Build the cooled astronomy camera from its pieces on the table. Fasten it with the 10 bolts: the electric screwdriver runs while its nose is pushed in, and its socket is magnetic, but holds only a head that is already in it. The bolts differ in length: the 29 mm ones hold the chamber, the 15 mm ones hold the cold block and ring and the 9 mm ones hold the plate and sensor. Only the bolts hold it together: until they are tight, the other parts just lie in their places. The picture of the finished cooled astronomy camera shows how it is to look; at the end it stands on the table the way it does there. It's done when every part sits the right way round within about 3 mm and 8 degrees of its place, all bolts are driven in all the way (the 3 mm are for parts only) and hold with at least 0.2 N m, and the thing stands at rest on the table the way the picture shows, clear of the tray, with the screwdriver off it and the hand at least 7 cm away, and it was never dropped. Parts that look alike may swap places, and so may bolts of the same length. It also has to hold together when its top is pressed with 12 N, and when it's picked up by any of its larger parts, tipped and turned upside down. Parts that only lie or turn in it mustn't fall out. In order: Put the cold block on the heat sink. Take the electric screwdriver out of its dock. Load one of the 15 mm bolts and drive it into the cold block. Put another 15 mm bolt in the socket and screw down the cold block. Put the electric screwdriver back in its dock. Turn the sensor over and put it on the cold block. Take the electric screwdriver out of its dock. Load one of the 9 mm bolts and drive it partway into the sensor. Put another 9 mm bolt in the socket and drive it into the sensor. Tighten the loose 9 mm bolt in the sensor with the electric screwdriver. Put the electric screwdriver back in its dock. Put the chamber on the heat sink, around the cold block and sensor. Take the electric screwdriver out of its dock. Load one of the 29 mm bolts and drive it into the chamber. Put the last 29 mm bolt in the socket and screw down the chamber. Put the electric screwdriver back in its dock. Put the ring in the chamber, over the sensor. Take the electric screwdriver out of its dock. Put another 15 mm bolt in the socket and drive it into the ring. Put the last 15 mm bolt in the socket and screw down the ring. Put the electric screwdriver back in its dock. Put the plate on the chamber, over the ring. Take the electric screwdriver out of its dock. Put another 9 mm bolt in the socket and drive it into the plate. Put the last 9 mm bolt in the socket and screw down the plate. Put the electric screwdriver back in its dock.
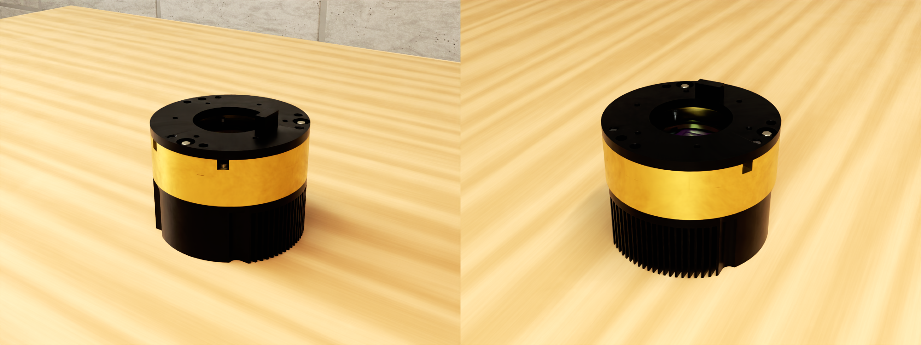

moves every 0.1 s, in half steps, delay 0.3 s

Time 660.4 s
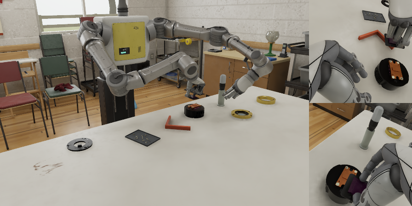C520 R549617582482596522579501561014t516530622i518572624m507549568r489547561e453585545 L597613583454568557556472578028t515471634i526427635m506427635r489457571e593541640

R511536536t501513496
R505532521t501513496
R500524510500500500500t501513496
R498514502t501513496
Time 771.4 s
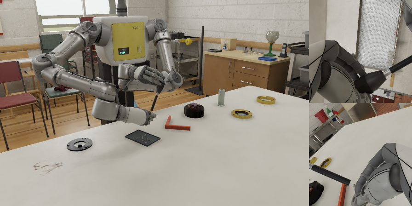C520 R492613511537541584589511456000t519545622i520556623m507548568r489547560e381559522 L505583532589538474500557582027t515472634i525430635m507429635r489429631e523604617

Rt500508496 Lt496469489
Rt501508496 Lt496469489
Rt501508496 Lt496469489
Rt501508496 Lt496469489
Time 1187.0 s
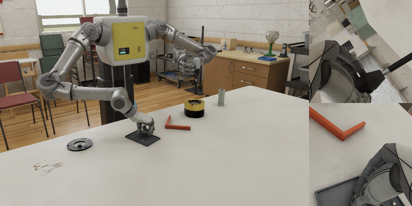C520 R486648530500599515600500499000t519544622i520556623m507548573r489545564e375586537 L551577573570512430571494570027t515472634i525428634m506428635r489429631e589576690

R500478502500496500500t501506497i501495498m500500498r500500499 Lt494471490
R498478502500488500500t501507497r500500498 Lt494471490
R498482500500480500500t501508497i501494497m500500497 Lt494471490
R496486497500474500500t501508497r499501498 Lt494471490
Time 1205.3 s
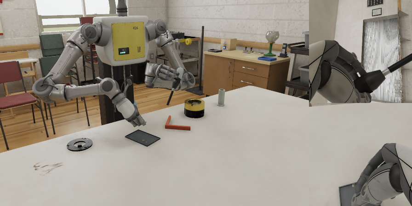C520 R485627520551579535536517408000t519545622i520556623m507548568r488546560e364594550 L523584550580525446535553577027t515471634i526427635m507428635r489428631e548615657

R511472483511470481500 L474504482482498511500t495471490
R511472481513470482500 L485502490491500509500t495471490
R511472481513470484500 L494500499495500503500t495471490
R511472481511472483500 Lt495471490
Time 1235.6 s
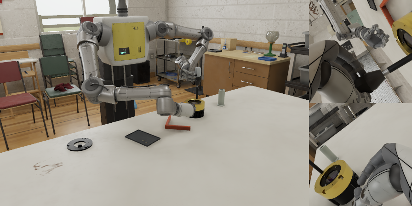C520 R538628565503542591599510492000t518539622i519562624m507547580r489543571e426591538 L559596608570512430571496570027t515471634i526427635m507427635r489428631e588549723

Lt499471490
L498504500t499471490
Lt500471490
Lt500471490
L498502502t500471490
Lt500471490
Lt500471490
Lt500471490
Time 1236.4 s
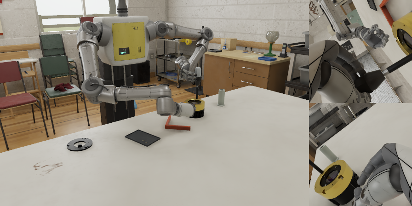C520 R538628565503542591599510492000t518539622i519562624m507547580r489543571e426591538 L559597608570512430571496570027t515471634i526427635m507427635r489428631e588549723

Lt500471490
L498504502t500471490
Lt500471490
Lt500471490
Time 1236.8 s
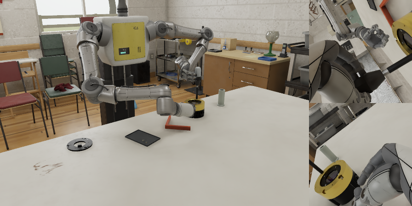C520 R538628565503542591599510492000t518539622i519562624m507547580r489543571e426591538 L559597608570512430571496570027t515471634i526427635m507427635r489428631e587549723

Lt500471490
L498504502t500471490
Lt500471490
Lt500471490
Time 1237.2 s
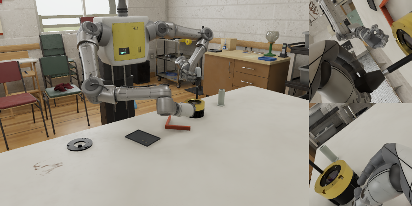C520 R538628565503542591599510492000t518539622i519562624m507547580r489543571e426591538 L559597608570512430571496570027t515471634i526427635m507427635r489428631e587550723

Lt500471490
L500504502t500471490
Lt500471490
L498502500t500471490
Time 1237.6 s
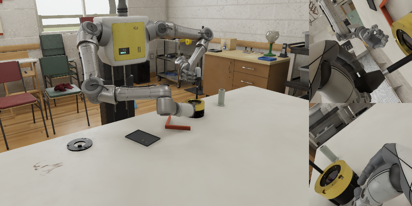C520 R538628565503542591599510492000t518539622i519562624m507547580r489543571e426591538 L559597608570512430571496570027t515471634i526427635m507427635r489428631e587550723

Lt500471490
Lt500471490
L498504502t500471490
Lt500471490
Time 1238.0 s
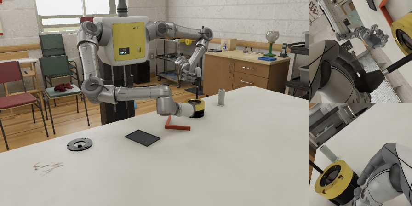C520 R538628565503542591599510492000t518539622i519562624m507547580r489543571e426591538 L559597608570512430571496570027t515471634i526427635m507427635r489428631e587550723

Lt500471490
L498502502t500471490
Lt500471490
Lt500471490
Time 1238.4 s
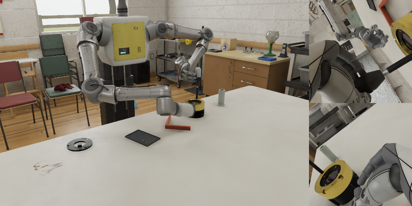C520 R538628565503542591599510492000t518539622i519562624m507547580r489543571e426591538 L559597608570512430571496570027t515471634i526427635m507427635r489428631e587550723

L498504502t500471490
Lt500471490
Lt500471490
Lt500471490
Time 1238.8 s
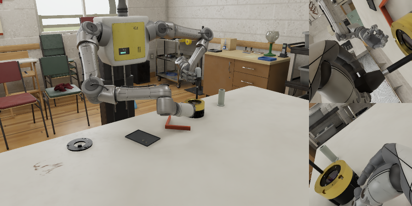C520 R538628565503542591599510492000t518539622i519562624m507547580r489543571e426591538 L559597608570512430571496570027t515471634i526427635m507427635r489428631e587550723

Lt500471490
Lt500471490
L496504501t500471490
Lt500471490
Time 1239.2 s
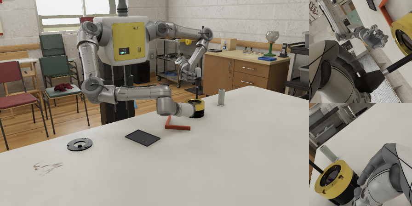C520 R538628565503542591599510492000t518539622i519562624m507547580r489543571e426591538 L559598608570512430571496570027t515471634i526427635m507427635r489428631e587550723

Lt500471490
Lt500471490
Lt500471490
Lt500471490
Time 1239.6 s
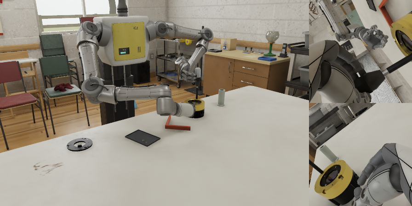C520 R538628565503542591599510492000t518539622i519562624m507547580r489543571e426591538 L559598608570512430571496570027t515471634i526427635m507427635r489428631e587550723

Lt500471490
Lt500471490
Lt500471490
Lt500471490
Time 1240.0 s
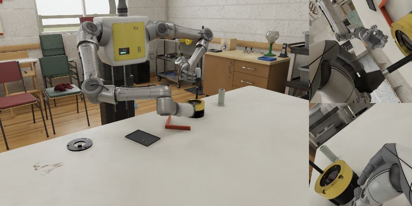C520 R538628565503542591599510492000t518539622i519562624m507547580r489543571e426591538 L559598608570512430571496570027t515471634i526427635m507427635r489428631e587550723

Lt500471490
Lt500471490
Lt500471490
Lt500471490
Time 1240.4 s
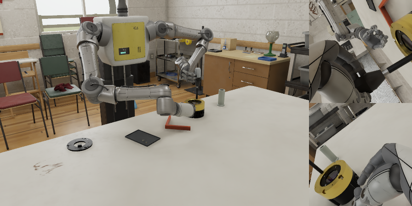C520 R538628565503542591599510492000t518539622i519562624m507547580r489543571e426591538 L559598608570512430571496570027t515471634i526427635m507427635r489428631e587550723

Lt500471490
L498504502t500471490
Lt500471490
Lt500471490
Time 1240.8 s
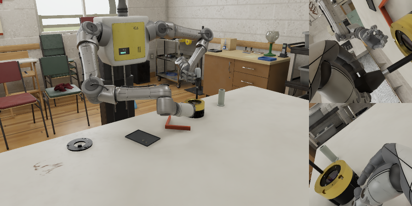C520 R538628565503542591599510492000t518539622i519562624m507547580r489543571e426591538 L559598608570512430571496570027t515471634i526427635m507427635r489428631e587550723

Lt500471490
Lt500472491i498516495m499508497
Lt500473491m499509496
L498502500t500472490
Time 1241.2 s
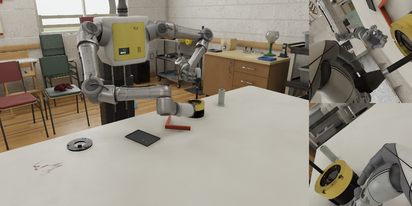C520 R538628565503542591599510492000t518539622i519562624m507547580r489543571e426591538 L559598609570512430571496570027t515470634i526426635m507427636r489427632e587551723

Lt500471490i499515495e490512513
Lt500470490m500507498
Lt500470490
Lt500470490i498514496
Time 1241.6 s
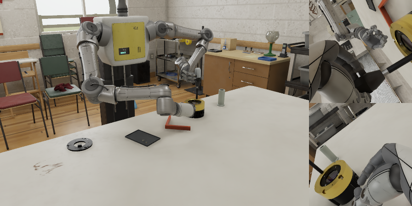C520 R538628565503542591599510492000t518539622i519562624m507547580r489543571e426591538 L559598608570512430571496570027t515471634i525427635m506428635r489428631e587551723

L498498500t500470490
L498494502t500470490
L498490502t500470490
L498482502t500470490r499505499
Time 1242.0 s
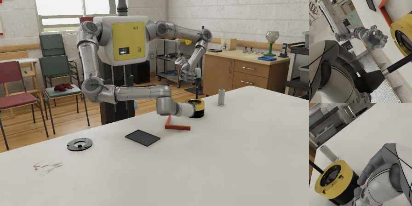C520 R538628565503542591599510492000t518539622i519562624m507547580r489543571e426591538 L559598608570512430571496570027t515471634i526428635m506428635r489428631e586552725

L496474499t500471490
L496472499t500471490
L496476501t500471490r500506498
L496482501t500471490
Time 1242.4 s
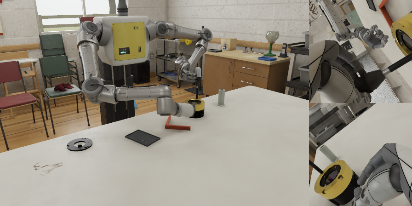C520 R538628565503542591599510492000t518539622i519562624m507547580r489543571e426591538 L559596609570513430571496570027t515471634i526427635m506427635r488428631e586549725

L498488500t500471490
L498492500t500471490
Lt500471490r500505499
Lt500471490
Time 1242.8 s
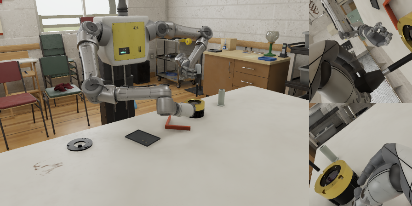C520 R538628565503542591599510492000t518539622i519562624m507547580r489543571e426591538 L559592608570513430571496570027t515471634i525427635m506427635r488428631e587547725

Lt500471490
Lt500471490
Lt500471490
Lt500471490
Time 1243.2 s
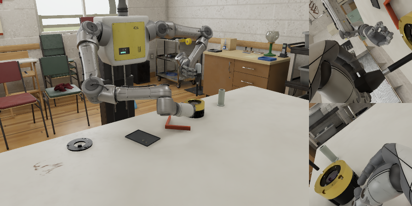C520 R538628565503542591599510492000t518539622i519562624m507547580r489543571e426591538 L559591608570513430571496570027t515471634i525427635m506427635r488428631e587547725

Lt500471490
Lt500471490
Lt500471490
Lt500471490
Lt500471490
Lt500471490r501506498
Lt500471490
Lt500471490
Lt500471490
Lt500471490
Lt500471490
Lt500471490
Lt500471490
Lt500471490
Lt500471490
Lt500471490
Lt500471490
Lt500471490
Lt500471490
Lt500471490
Lt500471490
Lt500471490
Lt500471490
Lt500471490
Lt500471490
Lt500471490
Lt500471490
Lt500471490
Lt500471490
Lt500471490
Lt500471490
Lt500471490
Lt500471490
Lt500471490
Lt500471490
Lt500471490
Lt500471490
Lt500471490
Lt500471490
Lt500471490
Lt500471490r499505498
Lt500471490
Lt500471490
Lt500471490r500504499
Lt500471490
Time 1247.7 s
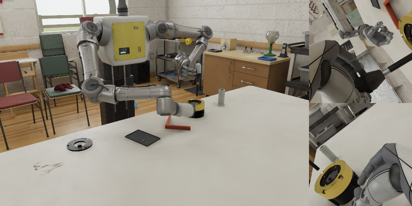C520 R538628565503542591599510492000t518539622i519562624m507547580r489543571e426591538 L559591608570513430571496570027t515471634i525427635m506427635r489428631e587547725

Lt500471490
Lt500471490i498515495
Lt500471490
Lt500471490
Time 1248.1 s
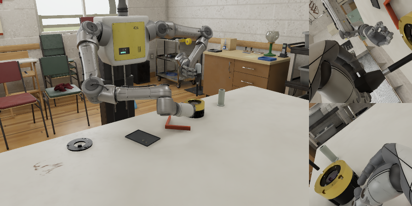C520 R538628565503542591599510492000t518539622i519562624m507547580r489543571e426591538 L559591608570513430571496570027t515471634i525427635m506427635r488428631e587547725

Lt500471490
Lt499471490
Lt499471490
Lt499471490
Lt499471490
Lt499471490
Lt499471490
Lt499471490
Lt499471490
Lt499471490
Lt499471490
Lt499471490
Lt499471490
Lt499471490
Lt499471490
Lt499471490
Lt499471490
Lt499471490
Lt499471490
Lt499471490
Lt499471490
Lt499471490
Lt499471490
Lt499471490
Lt498471490
Lt498471490
Lt498471490
Lt498471490
Lt498471490
Lt498471490
Lt498471490
Lt498471490
Lt498471490
Lt498471490
Lt498471490
Lt498471490
Lt498471490
Lt498471490
Lt498471490
Lt498471490
Lt498471490
Lt498471490
Lt498471490
Lt498471490
Lt498471490
Lt498471490
Lt498471489
Lt498471489
Lt497471490
Lt497471490m500508497
Lt497471490
Lt497471490
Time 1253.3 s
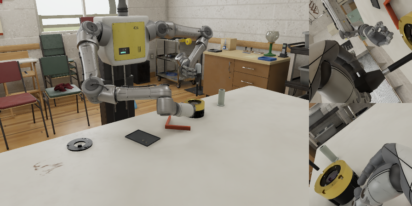C520 R538628565503542591599510492000t518539622i519562624m507547580r489543571e426591538 L559591608570513430571496570027t515471634i525427635m506427635r488428631e587547725

Lt497471490
Lt497471490
Lt497471490r501504499
Lt497471490
Lt497471490
Lt497471490
Lt497471490
Lt497471490
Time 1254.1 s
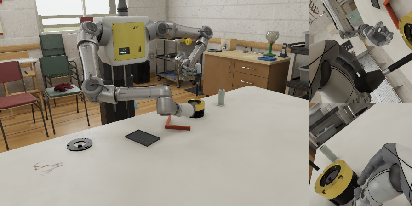C520 R538628565503542591599510492000t518539622i519562624m507547580r489543571e426591538 L559591608570513430571496570027t515471634i525427635m507427635r489428631e587547725

Lt497471490
Lt497471490
Lt497471490
Lt497471490
Lt497471490
Lt497471490
Lt497471490
Lt497471490
Lt497471490
Lt497471490
Lt497471490
Lt497471490
Lt497471490
Lt497471490
Lt497471490
Lt497471490
Lt497471490
Lt497471490
Lt497471490
Lt497471490
Lt497471490
Lt497471490
R490496496498502500500t500499500i500501500 L503496505t497471490
R477494492496504501500 L514494512500498498500t497471490
R456490483493508505500 L533490521500496498500t497471490
R436486472491514507500 L550488532500494498500t497471490
R418482465489518508500t500499500i500501500 L567486541500492498500t497471490
R409480462487520508500 L578484544500490500500t497471490
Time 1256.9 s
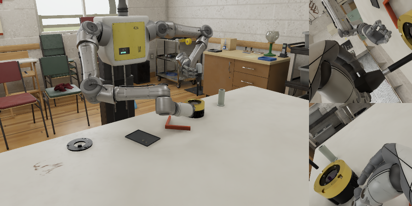C520 R537628564504544590599511490000t518539622i519562624m507547580r489543571e423591537 L561591609570513430571496570027t515471634i525427635m507427635r489428631e587544726

R405480459484520510500t500499500 L586482548500490500500t497471490
R403486459484520510500i499501500 L587480550500488498500t497471490
R403490461484522510500t500499500i499501500 L585484550500488498500t497471490i499515496
R401492458486522510500 L584486545500490498500t497471490
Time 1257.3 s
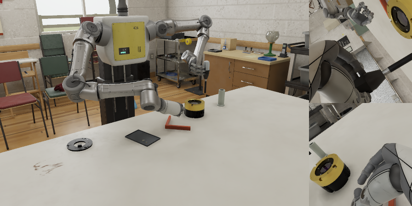C520 R521625557513552584596515476001t518538622i519563624m507547580r489543571e403586531 L575589618574513434567496574027t515471634i525427635m507427635r489428631e585526730

R400494456486520510500t500499500i500501500 L573490538500490498500t497471490
R400496456484520510500 L554496531500492498500t497471490
R401498456484522512500t500499500i500502500 L533504521t497471490r499505499
R401498460484522512500i500501500 L515506510500496500500t497471490
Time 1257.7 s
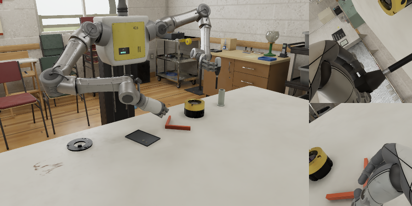C520 R499623546522564573588518457002t517537622i519564624m507547580r489543571e374575531 L596586629579512439561495579027t515471634i526427635m507427635r489428631e581506730

R403502461484520510500t500498500i500501500 L504504503t497471490
R403504457484520510500t500499500 Lt497471490
R405506457484522510500t500499500i500501500 Lt497471490
R405508457486522510500 Lt497471490
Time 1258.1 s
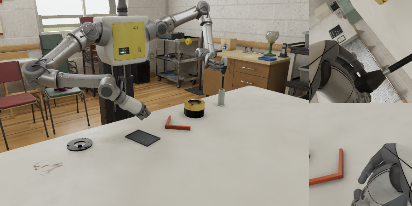C520 R478623536528575561578519441004t517536622i519566624m507547580r489543571e355567537 L603587632580513442559495581027t515471634i526427635m507427635r488428631e581506730

R407510457486522510500t500499500 Lt497471490
R407512457484522512500 Lt497471490
R407516457484522512500t500499500i500501500 Lt497471490
R405518459484522512500t500499500i499501500 Lt497471490
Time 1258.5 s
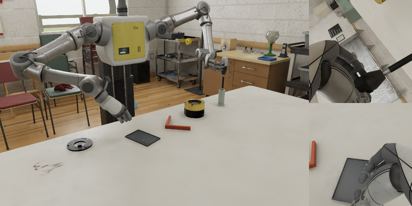C520 R458625526531583547566517427005t517535622i519566624m507547580r489543571e340558546 L603587632581512442559495581027t515471634i526427635m507427635r488428631e581506730

R405520459484522510500 Lt497471490
R405520459482522509500 Lt497471490
R407522459482522511500 Lt497471490
R407524457484522512500e472500540 Lt497471490
